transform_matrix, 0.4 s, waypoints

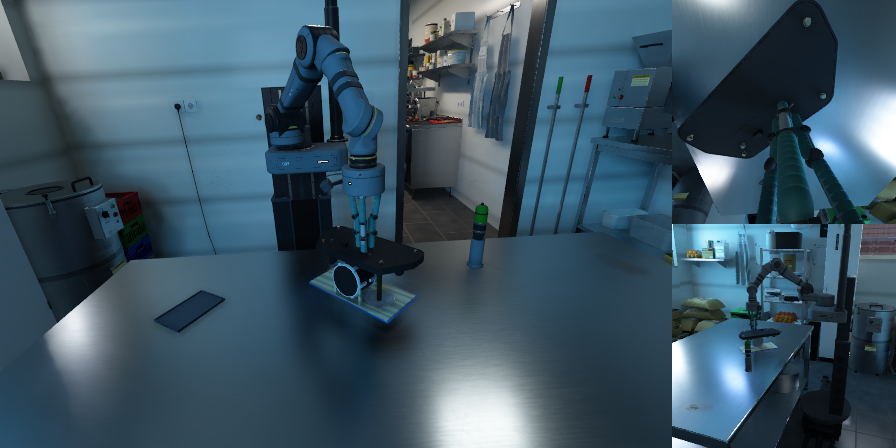R 558 201 159, 0 0 -100, 69 72 0, 20. Base. Camera 1293 115 512, -93 2 -37, 4 100 -5
matrix: -0.724 0.690 -0.002 0.558 0.690 0.724 0.001 0.201 0.002 -0.001 -1.000 0.159; gripper: 0.020
base: 0.000 0.000 0.000

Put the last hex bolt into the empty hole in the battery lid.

matrix: -0.732 0.681 -0.002 0.558 0.681 0.732 0.001 0.201 0.002 -0.001 -1.000 0.142; gripper: 0.017
